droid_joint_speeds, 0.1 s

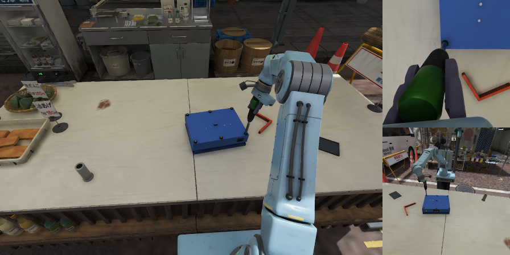R joints 18 49 1 67 -12 91 21, 647 -126 254, -12 31 -94, 94 34 -1, 30. Torso joints 553. Base. Camera 21 180 782, 69 -4 -72, -6 -100 0

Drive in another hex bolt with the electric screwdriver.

[0.00, 0.00, 0.01, 0.00, 0.00, -0.01, 0.01, 1.00, 0.000, 0.000, 0.000, 0.00]
